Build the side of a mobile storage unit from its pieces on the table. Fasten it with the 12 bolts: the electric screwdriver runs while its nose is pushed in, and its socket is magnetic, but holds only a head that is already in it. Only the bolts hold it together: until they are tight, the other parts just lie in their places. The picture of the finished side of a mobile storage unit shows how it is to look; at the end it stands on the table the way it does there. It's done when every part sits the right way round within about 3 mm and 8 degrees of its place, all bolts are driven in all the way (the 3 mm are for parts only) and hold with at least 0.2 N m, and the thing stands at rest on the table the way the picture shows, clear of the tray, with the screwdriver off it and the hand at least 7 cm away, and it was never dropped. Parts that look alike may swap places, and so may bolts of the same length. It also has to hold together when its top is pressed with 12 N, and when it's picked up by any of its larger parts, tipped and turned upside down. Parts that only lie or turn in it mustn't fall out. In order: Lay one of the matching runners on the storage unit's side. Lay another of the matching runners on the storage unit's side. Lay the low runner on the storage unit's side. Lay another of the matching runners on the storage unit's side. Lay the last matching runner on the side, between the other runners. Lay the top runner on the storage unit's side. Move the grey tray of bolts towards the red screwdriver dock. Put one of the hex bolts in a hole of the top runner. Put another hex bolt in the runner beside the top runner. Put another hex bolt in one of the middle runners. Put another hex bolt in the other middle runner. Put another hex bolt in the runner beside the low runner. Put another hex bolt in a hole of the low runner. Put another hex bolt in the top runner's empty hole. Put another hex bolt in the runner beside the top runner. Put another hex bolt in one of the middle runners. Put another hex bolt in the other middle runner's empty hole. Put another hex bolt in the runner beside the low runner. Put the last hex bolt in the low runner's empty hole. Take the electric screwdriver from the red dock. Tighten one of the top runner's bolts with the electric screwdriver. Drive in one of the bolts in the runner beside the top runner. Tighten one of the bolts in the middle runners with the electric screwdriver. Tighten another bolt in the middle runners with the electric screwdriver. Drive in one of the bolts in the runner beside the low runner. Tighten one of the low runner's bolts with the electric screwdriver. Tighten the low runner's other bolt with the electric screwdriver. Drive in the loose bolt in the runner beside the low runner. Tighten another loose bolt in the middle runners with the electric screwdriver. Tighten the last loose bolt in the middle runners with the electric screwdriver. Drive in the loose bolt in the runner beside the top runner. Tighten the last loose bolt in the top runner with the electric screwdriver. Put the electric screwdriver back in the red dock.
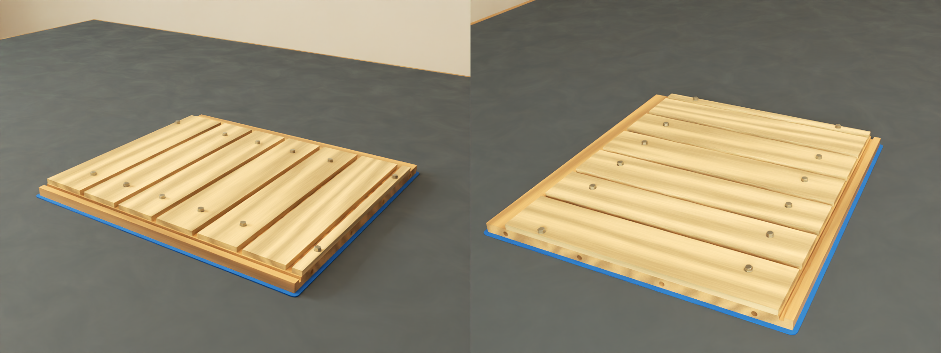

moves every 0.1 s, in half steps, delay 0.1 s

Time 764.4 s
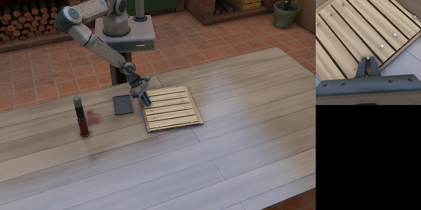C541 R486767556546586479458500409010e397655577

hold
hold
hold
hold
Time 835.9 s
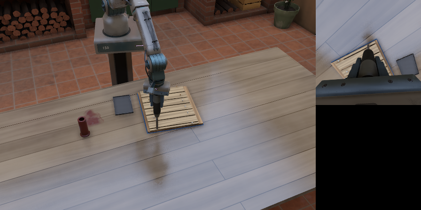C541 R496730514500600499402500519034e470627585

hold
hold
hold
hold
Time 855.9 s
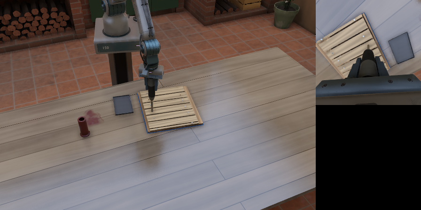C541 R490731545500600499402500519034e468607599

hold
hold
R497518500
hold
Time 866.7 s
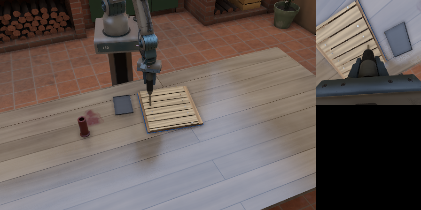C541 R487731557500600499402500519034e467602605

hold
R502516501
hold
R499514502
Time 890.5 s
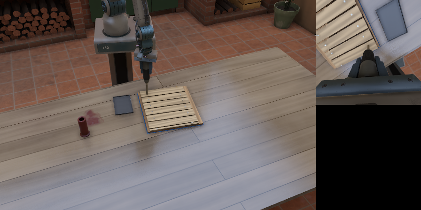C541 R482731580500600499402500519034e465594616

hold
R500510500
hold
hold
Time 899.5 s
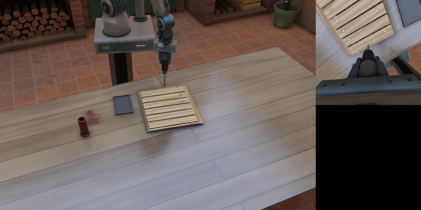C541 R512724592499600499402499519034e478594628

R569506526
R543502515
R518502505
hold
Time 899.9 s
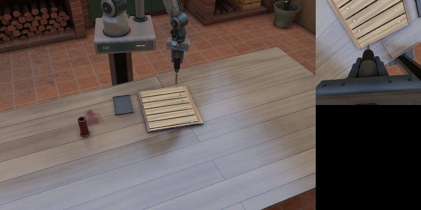C541 R524725597499600499402499519034e484596630

hold
hold
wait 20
R498500499
R498502499
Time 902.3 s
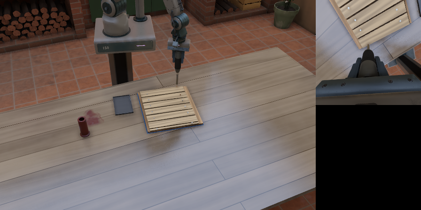C541 R524726597500600499402500519034e484596629

R500506500
hold
R500502500
R499502502
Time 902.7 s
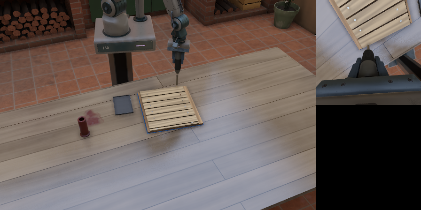C541 R524727597500600499402500519034e485597629

R497504500
R500504500
R500504500
R498504499
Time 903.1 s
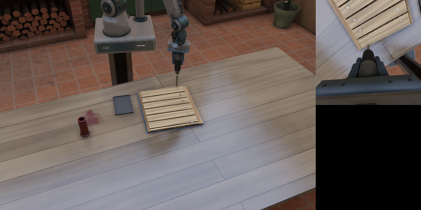C541 R524728597499600499402500519034e486598628

R498504499
R497506500
R499510502
R498512503
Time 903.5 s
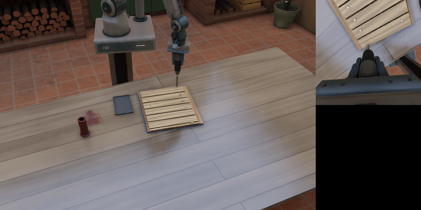C541 R524729597500600499402500519034e486598628

R498510503
R499510502
R499512502
hold
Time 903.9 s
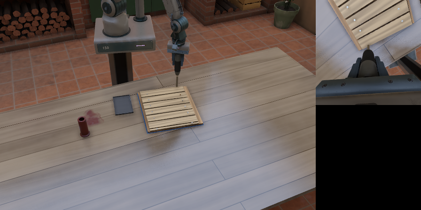C541 R524730597500600498402500519034e487599628

hold
hold
hold
hold
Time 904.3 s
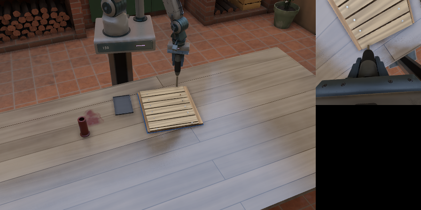C541 R524730597500600498402500519034e487599628

R499508502
hold
hold
hold
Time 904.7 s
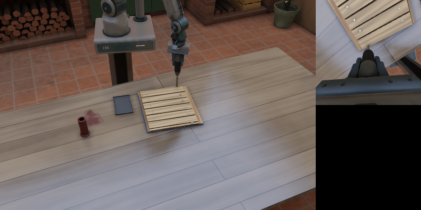C541 R524731597500600498402500519034e487599628

R500508500
R498510499
hold
R499512502
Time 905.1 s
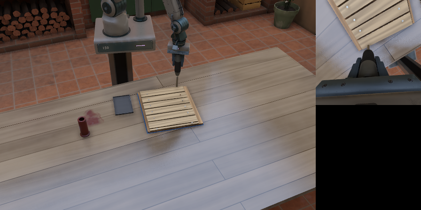C541 R524731596500600499402500519034e487599627

hold
hold
R499514502
hold
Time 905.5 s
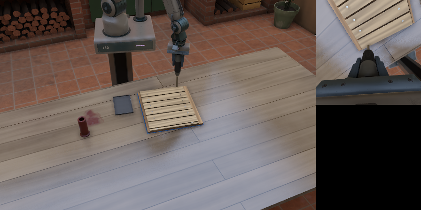C541 R524731597500600498402500519034e487599627

hold
hold
R499514502
R499516502
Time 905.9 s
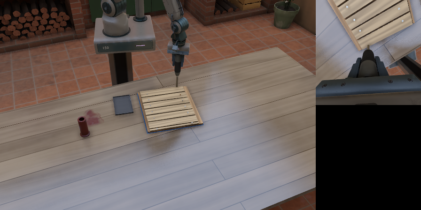C541 R524731597500600498402500519034e487599627

hold
R499516502
hold
hold
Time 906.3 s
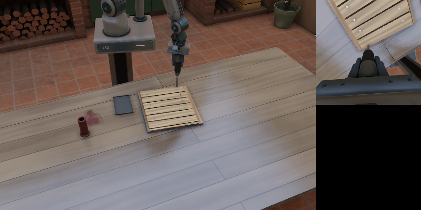C541 R524731597500600498402500519034e487599627

R499516502
hold
hold
hold
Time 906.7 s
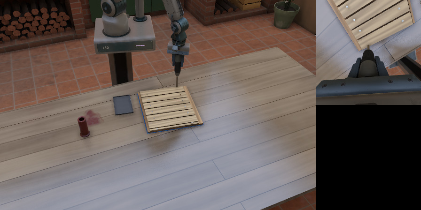C541 R524731597500600498402500519034e487599627

hold
hold
hold
hold
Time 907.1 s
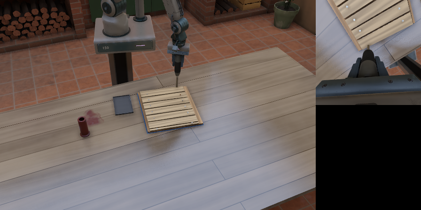C541 R524731597500600498402500519034e487599627

hold
hold
hold
hold
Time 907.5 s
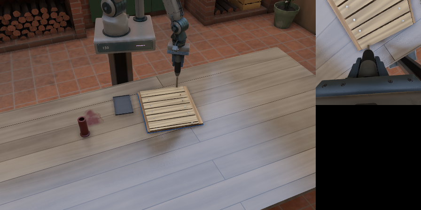C541 R524731597500600498402500519034e487599627

hold
hold
hold
hold
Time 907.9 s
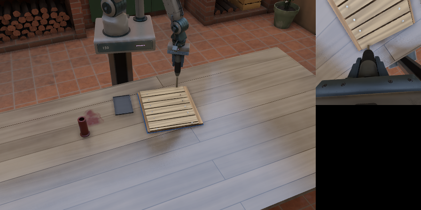C541 R524731597500600498402500519034e487599627

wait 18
R499512502
R499506502
R499496502
R498482503
R500474497
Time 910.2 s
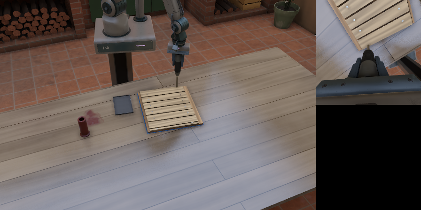C541 R524730597500600498402500519034e486598628

R503472478
R510480454
R514490434
R515496430
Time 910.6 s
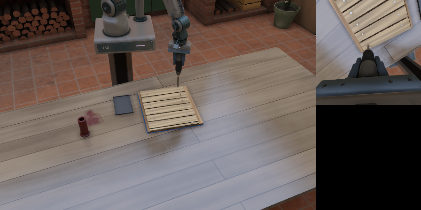C541 R526726588499600499402500519034e485599625

R512500438
R510502454
R504504476
R501504491
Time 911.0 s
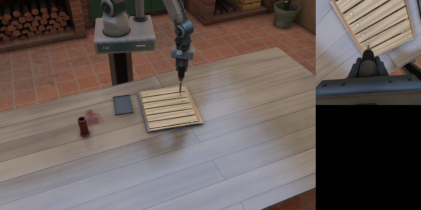C541 R528727578499600499402500519034e487603619

R500504500
R500504503
R500506503
R499506502
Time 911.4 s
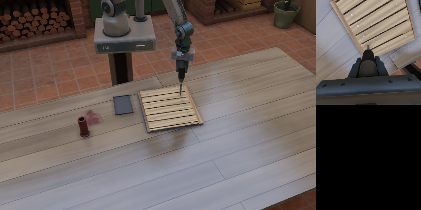C541 R528728578500600499402500519034e487604619

R499504502
R498504499
R498506499
R498510499
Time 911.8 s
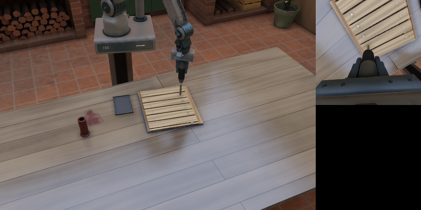C541 R528729578500600499402500519034e488604618

R499512502
R499512502
R498512503
R497512500
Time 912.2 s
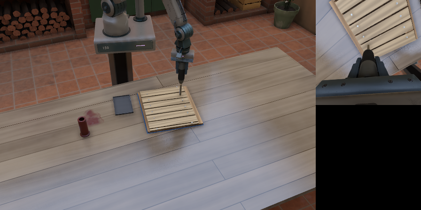C541 R528730578500600498402500519034e488605618

hold
hold
hold
hold
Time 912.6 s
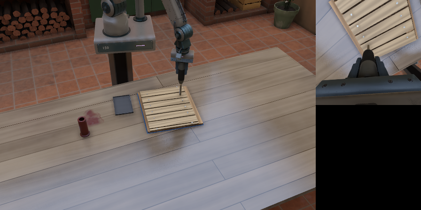C541 R528730578500600499402500519034e488605618

hold
hold
hold
R500508500
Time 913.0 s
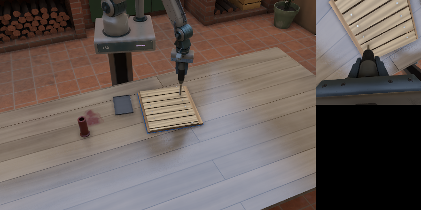C541 R528730578500600499402500519034e488605618

R500510500
R500512500
R500512500
R499514502
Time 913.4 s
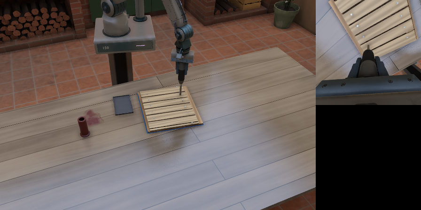C541 R528731578500600499402500519034e488605618

R499516502
hold
hold
hold
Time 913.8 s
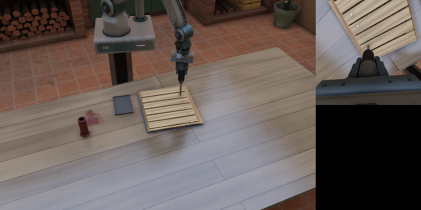C541 R528731578500600499402500519034e489605618

R500518500
hold
hold
hold
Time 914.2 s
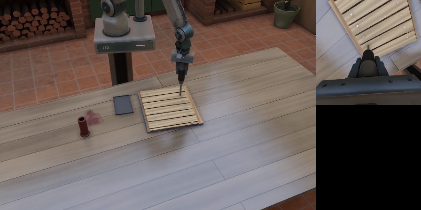C541 R528731578499600499402500519034e489606618

R499518502
hold
R500518500
hold
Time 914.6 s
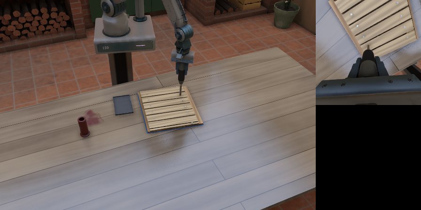C541 R528731578499600499402500519034e489606618

R498518499
hold
hold
hold
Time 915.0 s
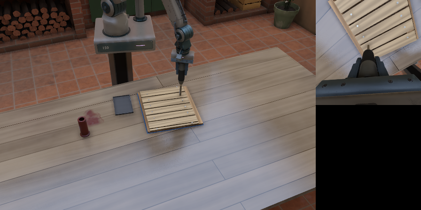C541 R528731578500600499402500519034e489606617

hold
hold
hold
hold
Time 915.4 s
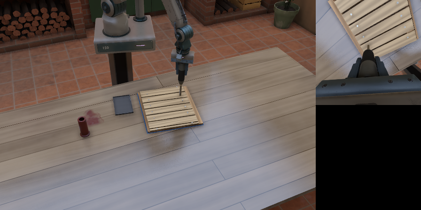C541 R528731578500600499402500519034e489606617

hold
hold
hold
hold
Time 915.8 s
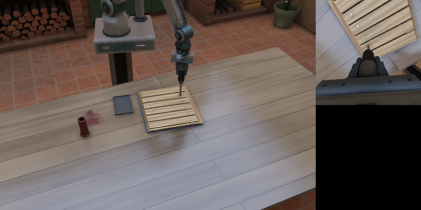C541 R528731578500600499402500519034e489606617

hold
hold
R500518500
R500516500
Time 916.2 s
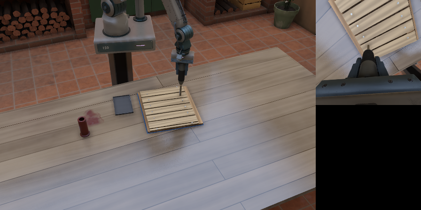C541 R528731578500600499402500519034e489606617

hold
hold
hold
hold
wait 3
